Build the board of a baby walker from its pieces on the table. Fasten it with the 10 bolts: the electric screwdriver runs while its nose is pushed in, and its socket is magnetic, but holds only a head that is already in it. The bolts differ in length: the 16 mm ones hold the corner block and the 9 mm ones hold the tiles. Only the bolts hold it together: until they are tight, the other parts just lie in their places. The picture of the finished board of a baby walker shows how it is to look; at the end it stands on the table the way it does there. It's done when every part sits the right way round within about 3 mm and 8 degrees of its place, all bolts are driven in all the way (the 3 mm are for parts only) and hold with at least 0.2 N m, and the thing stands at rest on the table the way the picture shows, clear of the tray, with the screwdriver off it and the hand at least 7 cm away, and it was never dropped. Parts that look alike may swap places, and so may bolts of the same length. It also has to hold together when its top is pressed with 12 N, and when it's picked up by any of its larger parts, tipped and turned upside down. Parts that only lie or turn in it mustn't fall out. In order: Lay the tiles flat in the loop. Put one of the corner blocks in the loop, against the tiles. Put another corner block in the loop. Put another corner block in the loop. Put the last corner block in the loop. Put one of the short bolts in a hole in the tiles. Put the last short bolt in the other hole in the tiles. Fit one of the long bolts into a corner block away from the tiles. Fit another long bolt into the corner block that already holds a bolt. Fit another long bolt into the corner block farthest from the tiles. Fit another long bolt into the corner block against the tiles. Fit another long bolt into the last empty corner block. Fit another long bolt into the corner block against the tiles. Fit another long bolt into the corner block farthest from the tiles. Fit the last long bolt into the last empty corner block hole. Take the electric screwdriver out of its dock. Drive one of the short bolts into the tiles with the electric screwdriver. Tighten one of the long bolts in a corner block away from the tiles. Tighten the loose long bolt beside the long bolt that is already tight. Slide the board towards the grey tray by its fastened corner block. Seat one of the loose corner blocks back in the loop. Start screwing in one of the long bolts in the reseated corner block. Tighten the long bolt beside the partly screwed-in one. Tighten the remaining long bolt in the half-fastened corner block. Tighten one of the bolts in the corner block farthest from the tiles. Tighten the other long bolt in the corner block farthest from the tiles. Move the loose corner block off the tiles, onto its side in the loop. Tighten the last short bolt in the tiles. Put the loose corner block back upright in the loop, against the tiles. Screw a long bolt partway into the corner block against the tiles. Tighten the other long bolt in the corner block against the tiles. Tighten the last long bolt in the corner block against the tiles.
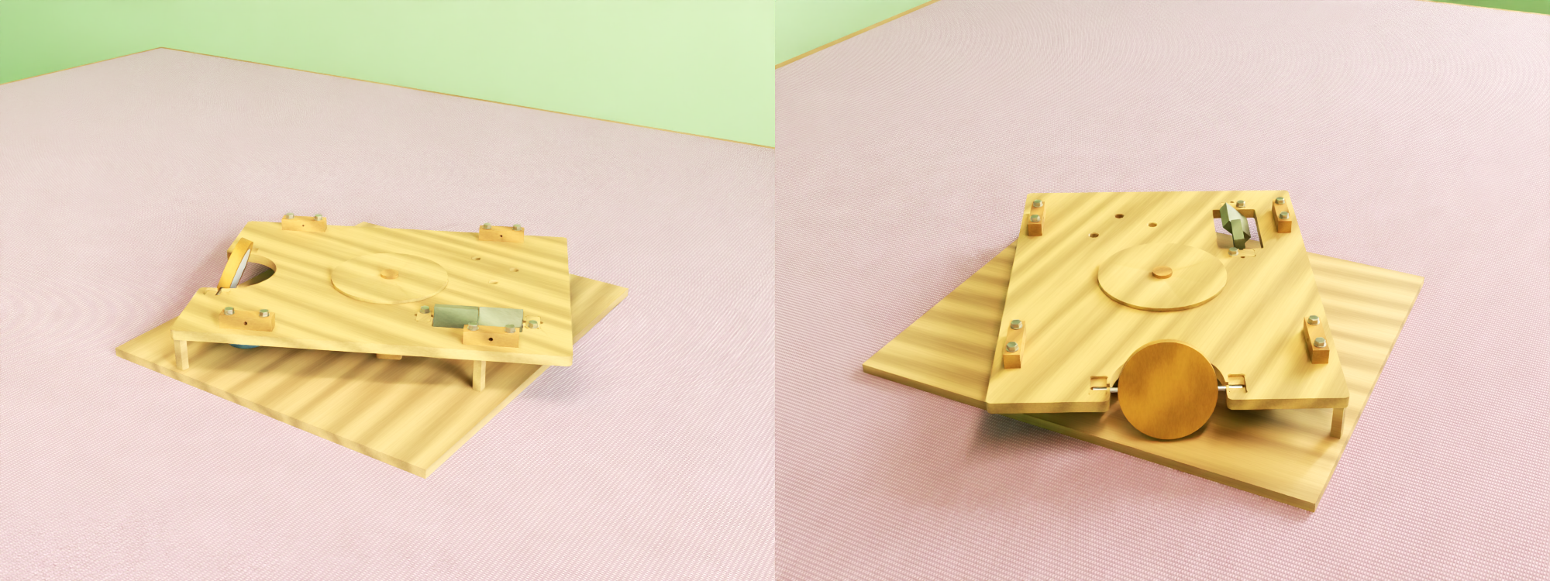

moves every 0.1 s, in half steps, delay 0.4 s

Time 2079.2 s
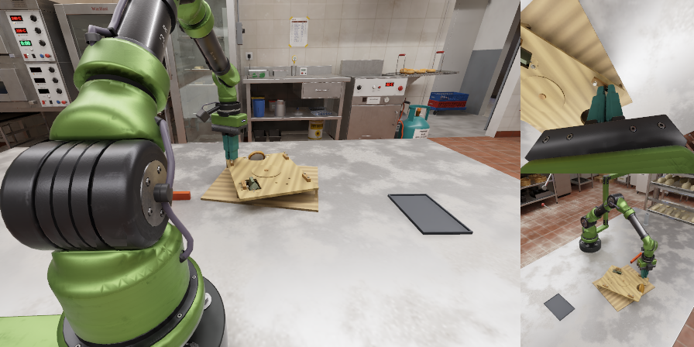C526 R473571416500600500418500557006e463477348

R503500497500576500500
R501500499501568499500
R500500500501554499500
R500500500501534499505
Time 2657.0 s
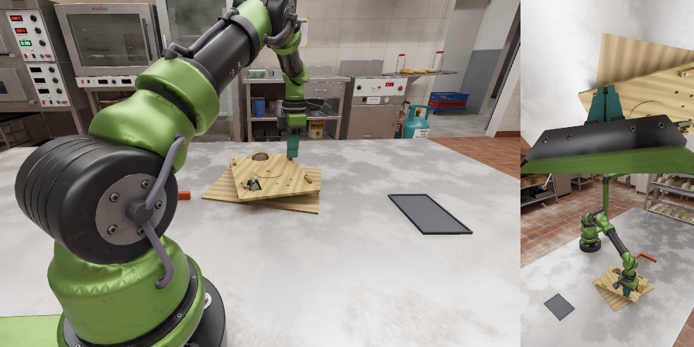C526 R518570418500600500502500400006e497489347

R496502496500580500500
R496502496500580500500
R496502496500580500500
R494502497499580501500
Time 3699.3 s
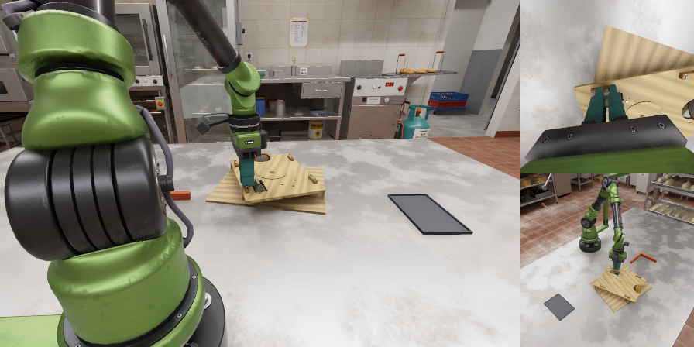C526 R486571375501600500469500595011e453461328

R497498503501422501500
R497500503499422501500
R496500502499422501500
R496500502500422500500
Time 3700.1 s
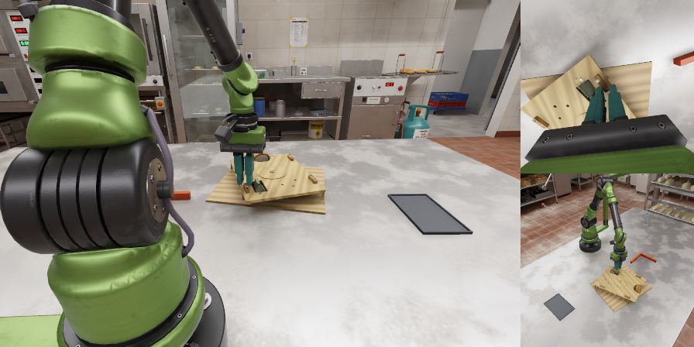C526 R485571376500600500400500510011e461459326

R497500497500422500500e506498497
R497500497500422500500
R497500497500422500500
R498500496500422500500
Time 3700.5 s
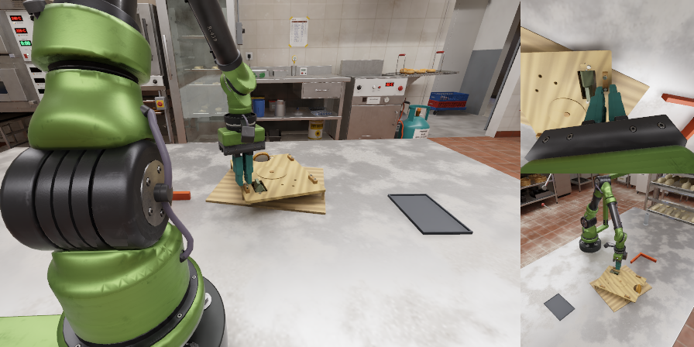C526 R484571376500600500411500453011e464459325

R498500496500420500500
R498500496500420500500
R500500497500422500500
R500500497499422501500
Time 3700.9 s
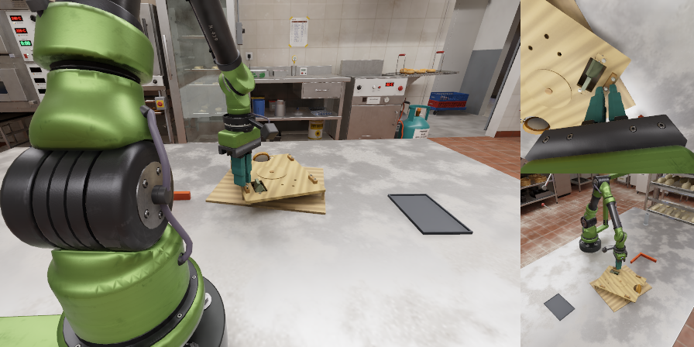C526 R483571376500600500451500413011e466458323

R500500497500426500500
R500500497500442500500
R500500497500460500500
R500500500500480500500
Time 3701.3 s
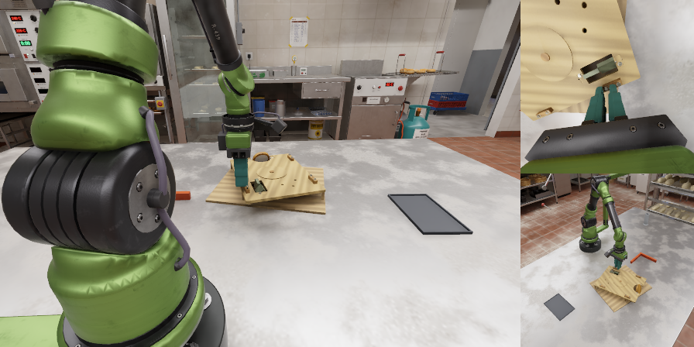C526 R483571375500600500507500400011e469458322

R500500500
hold
R500500500500500500500
R500500500
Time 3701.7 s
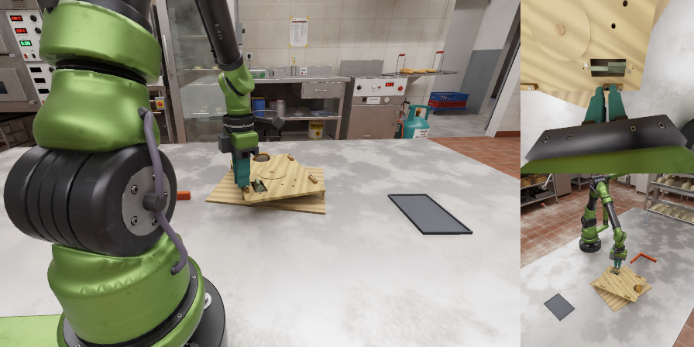C526 R483571374500600500544500410011e471458321

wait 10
R501500501500500500497
hold
R501500501500500500508
R499500501500500500497
hold
hold
R500500500500500500497
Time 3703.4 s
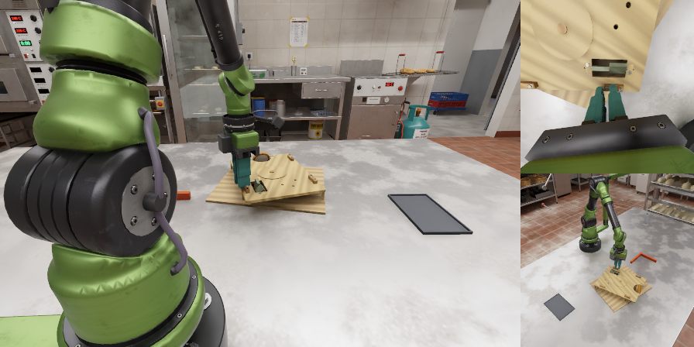C526 R484571374500600500545500411007e471458321

hold
R499500501500504500500
R500500503500518500500
R500502503500534500500
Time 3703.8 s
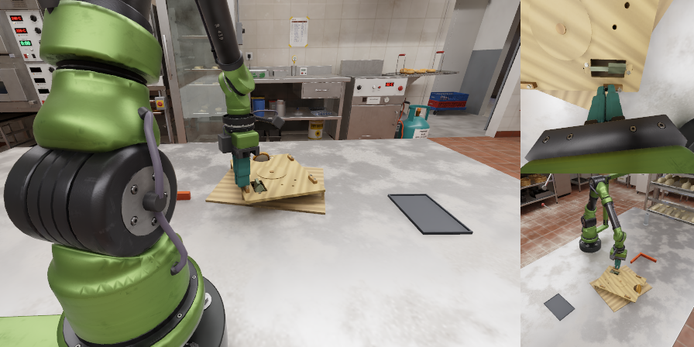C526 R483571374500600499545499411005e471458321

R500502503501556501500
R500502503503572500500
R500502503501578499500
R500500503500578500500
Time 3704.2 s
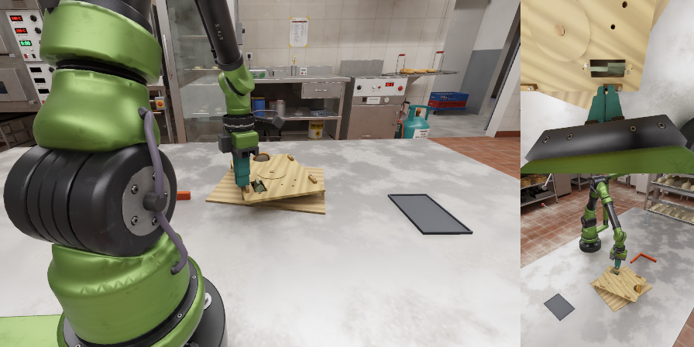C526 R483571374500600499540499408005e471458322

R503500503500578500500
R503502503500580500500
R503500503499580499500
R504500501499578499500
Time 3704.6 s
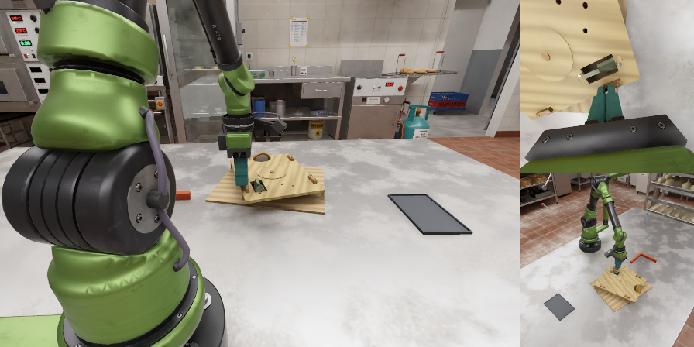C526 R483571375500600500494500400005e469458322

R503500500500578500500
R503500500500578500500e480502507
R503500500500578500500
R503500500500580500500
